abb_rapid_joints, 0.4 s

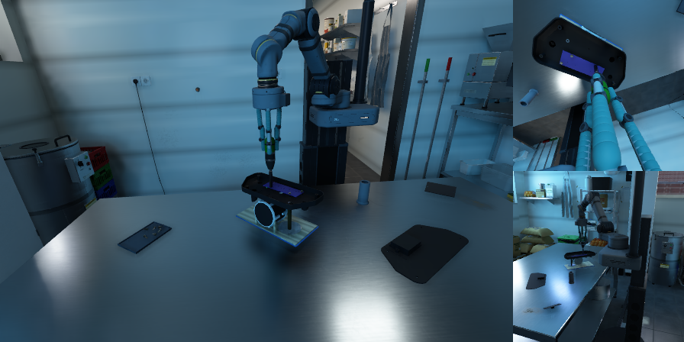R joints 38 4 34 87 -21 71 -83, 476 -367 270, -3 1 -100, 37 -93 -2, 35. Torso joints 819. Base. Camera 1288 -438 512, -93 2 -37, 5 100 -5
MoveAbsJ [38.3,3.6,33.7,87.5,-20.6,70.8,-82.8], vmax, fine, tool0;
g_MoveTo 35.4;
Set_torso [818.5];
Set_base [0.0,0.0,0.0];

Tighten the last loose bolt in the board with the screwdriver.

MoveAbsJ [38.4,3.6,34.4,87.0,-20.8,71.1,-82.9], vmax, fine, tool0;
g_MoveTo 0.0;
Set_base [0.0,-0.1,0.0];
